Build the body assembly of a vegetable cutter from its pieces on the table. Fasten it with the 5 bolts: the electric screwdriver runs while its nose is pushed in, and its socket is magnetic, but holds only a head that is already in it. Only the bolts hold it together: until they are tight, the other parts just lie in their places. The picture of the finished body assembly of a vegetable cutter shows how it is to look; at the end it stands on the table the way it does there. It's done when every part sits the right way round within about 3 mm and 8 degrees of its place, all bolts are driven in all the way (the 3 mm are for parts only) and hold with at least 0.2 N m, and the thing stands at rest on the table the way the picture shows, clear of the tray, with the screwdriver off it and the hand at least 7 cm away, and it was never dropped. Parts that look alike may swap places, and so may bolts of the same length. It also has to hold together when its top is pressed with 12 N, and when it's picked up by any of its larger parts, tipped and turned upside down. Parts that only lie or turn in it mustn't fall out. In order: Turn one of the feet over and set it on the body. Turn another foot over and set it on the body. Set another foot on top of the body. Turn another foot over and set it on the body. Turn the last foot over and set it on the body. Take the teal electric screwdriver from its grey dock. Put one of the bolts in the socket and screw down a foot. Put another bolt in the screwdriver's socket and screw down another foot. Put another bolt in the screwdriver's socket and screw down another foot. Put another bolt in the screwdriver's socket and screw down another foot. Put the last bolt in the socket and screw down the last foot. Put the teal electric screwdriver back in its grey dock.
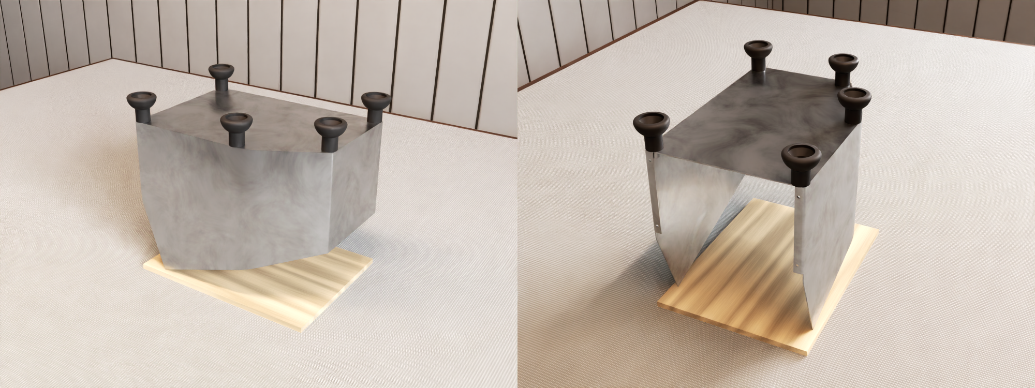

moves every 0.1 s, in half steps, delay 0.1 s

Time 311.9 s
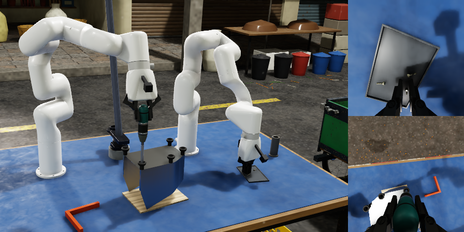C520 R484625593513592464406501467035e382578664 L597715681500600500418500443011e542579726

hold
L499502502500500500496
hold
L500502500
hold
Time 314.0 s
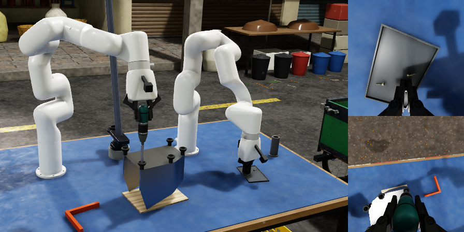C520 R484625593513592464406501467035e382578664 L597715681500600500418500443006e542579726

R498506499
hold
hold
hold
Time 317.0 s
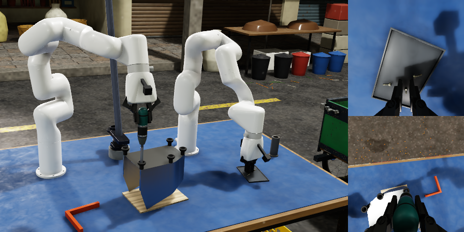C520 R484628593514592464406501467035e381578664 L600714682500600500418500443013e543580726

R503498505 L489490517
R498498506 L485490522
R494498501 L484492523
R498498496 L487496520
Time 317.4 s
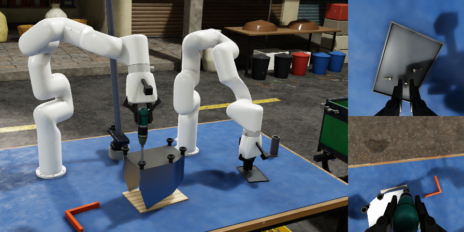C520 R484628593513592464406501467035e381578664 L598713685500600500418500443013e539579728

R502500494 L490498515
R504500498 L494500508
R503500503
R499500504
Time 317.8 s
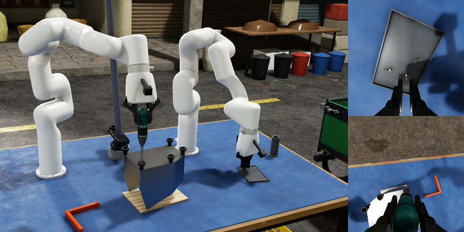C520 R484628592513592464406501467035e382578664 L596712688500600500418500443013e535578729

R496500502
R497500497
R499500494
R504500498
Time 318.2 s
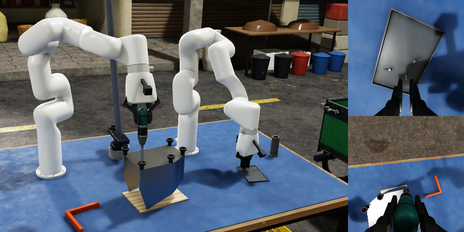C520 R484628593514592464406501467035e381578665 L596712688500600500418500443013e535578729

R504500501
R503500503
R499500502
hold
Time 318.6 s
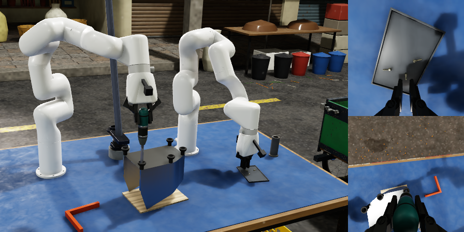C520 R485628593513593464406500467035e382578664 L596712688500600500418500443013e536578729

hold
hold
hold
hold
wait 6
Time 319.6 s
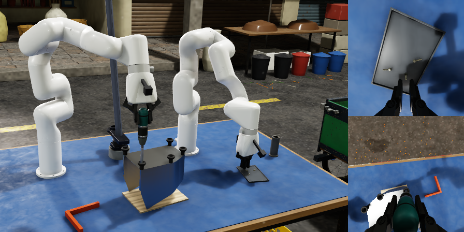C520 R484628593513592464406501467035e382578664 L596712688500600500418500443013e536578729

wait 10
L500502500500500500497
L498506499500498500500
L498510499
L500512500500498500500
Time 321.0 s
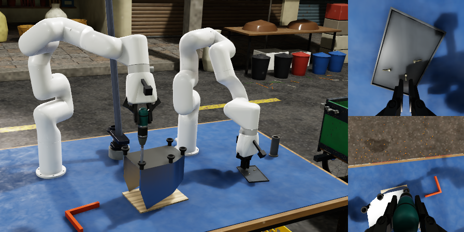C520 R484628593513592464406501467035e382578664 L596713688500600500418500442010e536578729

L502512501
L500512500
L500510500
hold
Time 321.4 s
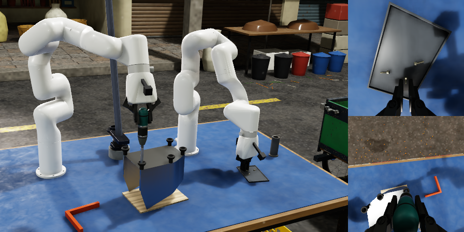C520 R484628593513592464406501467035e382578664 L596715688500600500419500442010e539579728

hold
L500504500500500500495
L500504500500500500495
L500504500500500500495
hold
L500504500500500500495
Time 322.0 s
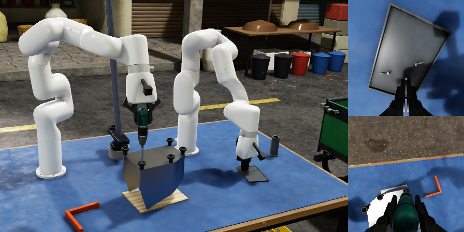C520 R484628593513592464406501467035e382578664 L596715688500600500419500442002e539579728

L500498500
hold
L500504500
hold
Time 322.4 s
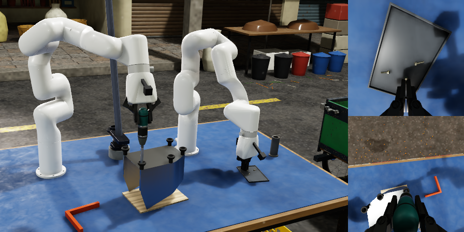C520 R484628593513592464406501467035e382578664 L596715688500600500419500441002e539579728

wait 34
L500502500
L500498500
L500490500
L500472500
L497452500499502502500
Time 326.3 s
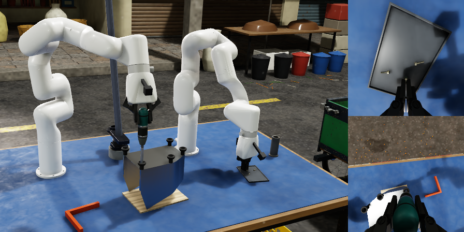C520 R484628593513592464406501467035e382578664 L596715688500600500419500441001e538579728

L482430491495510503500e414498523
L465418480492520507500
L450426470490528510500
L440438462486532514500
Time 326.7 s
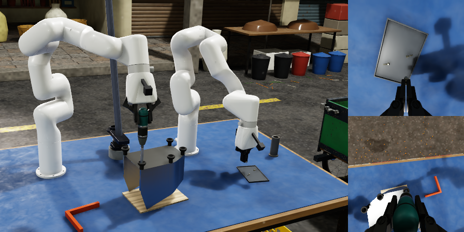C520 R484628593513592464406501467035e382578664 L592702686499600497415497448001e522578733

L436444459483534515500
L434444457482534513500
L436444461481534511500
L438446463481534511500
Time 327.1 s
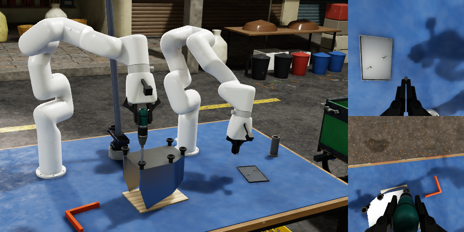C520 R484628593513592464406501467035e382578664 L580690678489599487406486469001e510581742

L439442461480536509500
L440442460480534509500
L439440458478534508500e483516537
L436442459477534507500
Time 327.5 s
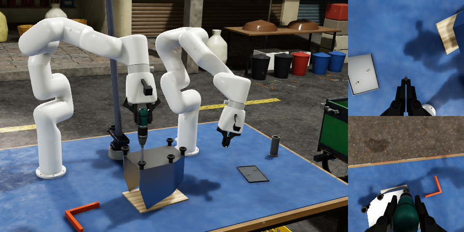C520 R484628593513592464406501467035e382578664 L567679670480595478403478495001e505584751

L436444459475534506500
L437444460475532506500
L436444459475532506500
L437444457473530504500
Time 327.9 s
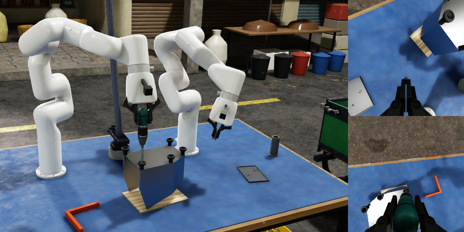C520 R484628593513592464406501467035e382578664 L554667662470590469405477522001e503587759

L436444459475530503500e504510527
L435444460473530501500
L433442459472530500500
L433442456470528502500
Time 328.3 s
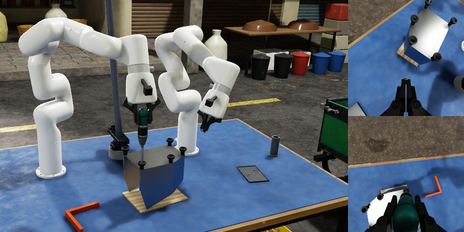C520 R484628593513592464406501467035e382578664 L541656654462583460413481545001e504589765

L429452451472526500500
L423468443470526499500
L416496438474520497500e525488492
L415524434480514499500
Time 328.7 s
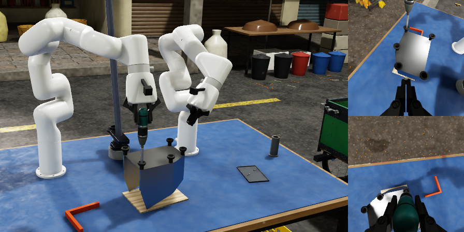C520 R484628593513592464406501467035e382578664 L526646643453575453424493564001e509589768

L420552433488508498500
L435568435494502501500
L441574437
L446576443
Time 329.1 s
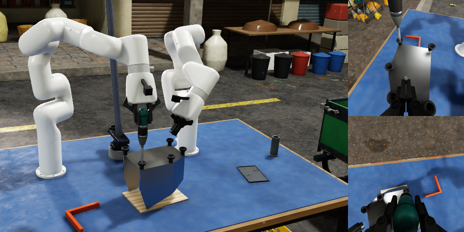C520 R484628593513592464406501467035e382578664 L510654630450571450429500570001e515583759

L463564460
L477554474
L490536484
L493526492
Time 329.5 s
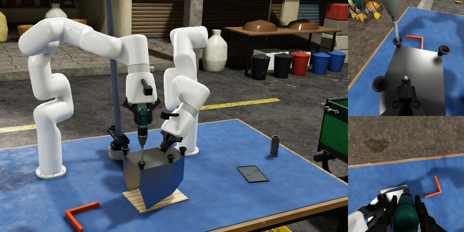C520 R484628593513592464406501467035e382578664 L502667621450570449429500570001e521579743

L498512496
L498510499
hold
hold
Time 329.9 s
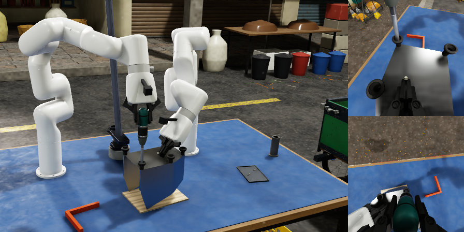C520 R484628593513592464406501467035e382578664 L501670619450570449428500570001e522578740

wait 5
R500504500
R500506500
R500508500
R500510500
R500510500
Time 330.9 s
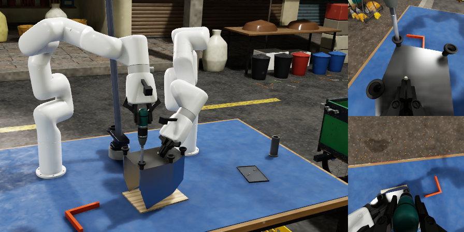C520 R484628593513592464406501467035e382578664 L501670619450570449428500570001e522578740

R500510500
R500512500
hold
hold
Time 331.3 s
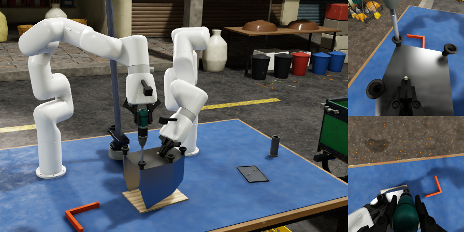C520 R484629593513592464406501467035e382578664 L501670619450570449428500570001e522578740

hold
hold
hold
hold
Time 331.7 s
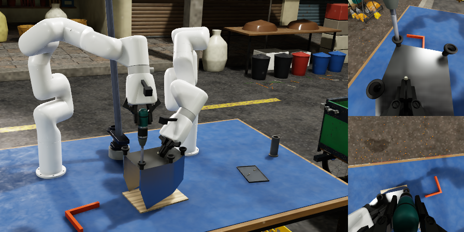C520 R484629593513592464406501467035e382578664 L501670619450570449428500570001e522578740

R500510500
R500512500
hold
hold
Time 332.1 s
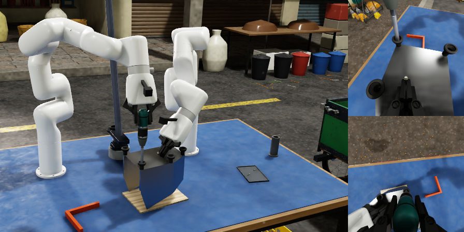C520 R484629593513592464406501467035e382578664 L501670619450570449428500570001e522578740

hold
R500512500
hold
hold
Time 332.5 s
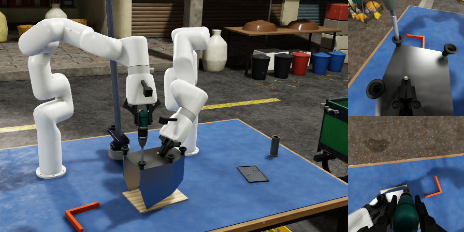C520 R484629593513592464406501467035e382578664 L501670619450570449428500570001e522578740

hold
R500512500
hold
hold
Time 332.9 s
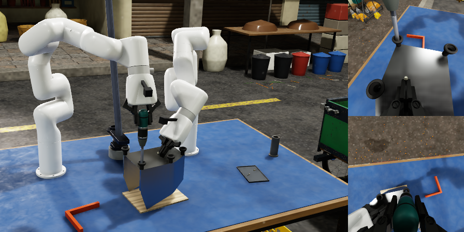C520 R484629593513592464406501467035e382578664 L501670619450570449428500570001e522578740

hold
R500512500
hold
hold
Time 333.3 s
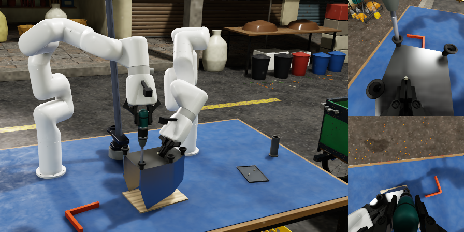C520 R484629593513592464406501467035e382578664 L501670619450570449428500570001e522578740

hold
R500512500
hold
hold
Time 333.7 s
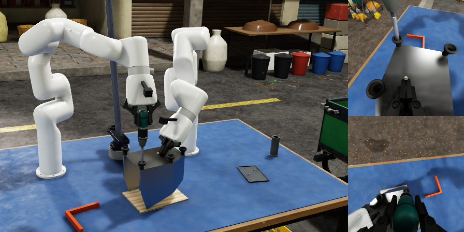C520 R484629593513592464406501467035e382578664 L501670619450570449428500570001e522578740

R500512500
hold
hold
R500512500
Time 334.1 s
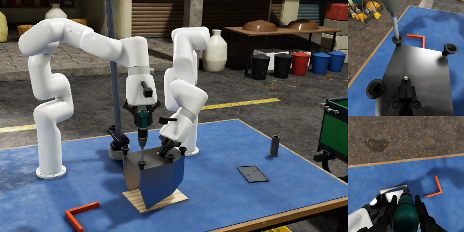C520 R484630593513592464406501467035e382578664 L501670619450570449428500570001e522578740

hold
hold
hold
R500512500
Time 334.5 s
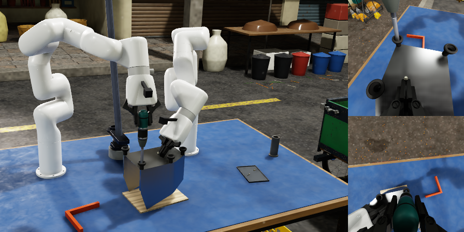C520 R484630593513592464406501467035e382578664 L501670619450570449428500570001e522578740

hold
hold
R500512500
hold
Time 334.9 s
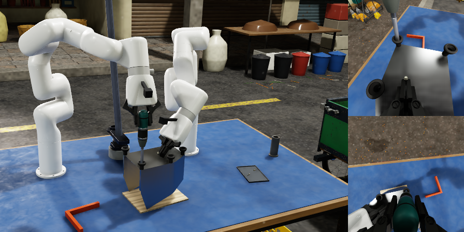C520 R484630593513592464406501467035e382578664 L501670619450570449428500570001e522578740

hold
hold
R500512500
hold
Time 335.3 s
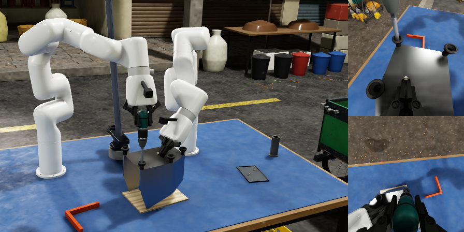C520 R484630593514592464406501466035e381578664 L501670619450570449428500570001e522578740

R500512500500500500500
hold
hold
R500514500
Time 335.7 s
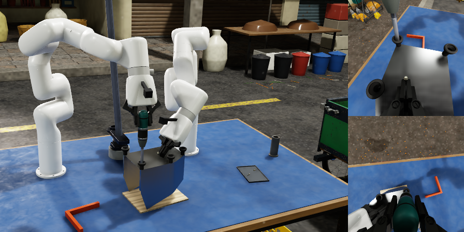C520 R484630593514592464406501466035e382578664 L501670619450570449428500570001e522578740

hold
R500512500
hold
R500514500
hold
R500512500
hold
R500514500
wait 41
R500512500
R498506499
